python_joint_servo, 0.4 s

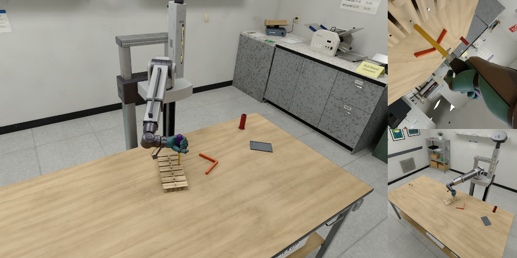R joints 33 73 135 74 -99 153, 647 -126 939, 83 55 -9, -56 80 -22, 0, tips 36 65 102, 19 31 73, 5 29 74, -9 26 68, -20 28 67. Torso joints 675. Base. Camera 1591 -749 1815, -69 47 -55, 53 85 6
arm.servo_j([0.579, 1.276, 0.135, 1.299, -1.731, 2.679])
arm.gripper.move(0.000)
arm.move_thumb(0.036, 0.065, 0.102)
arm.move_index(0.019, 0.031, 0.073)
arm.move_middle(0.005, 0.029, 0.074)
arm.move_ring(-0.009, 0.026, 0.068)
arm.move_little(-0.020, 0.028, 0.067)
torso.move(0.675)
base.move(0.000, 0.000, 0.000)

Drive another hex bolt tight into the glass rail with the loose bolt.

arm.servo_j([0.580, 1.275, 0.135, 1.294, -1.731, 2.679])
arm.move_thumb(0.035, 0.068, 0.101)
arm.move_index(0.020, 0.030, 0.069)
arm.move_ring(-0.008, 0.025, 0.064)
arm.move_little(-0.018, 0.029, 0.053)
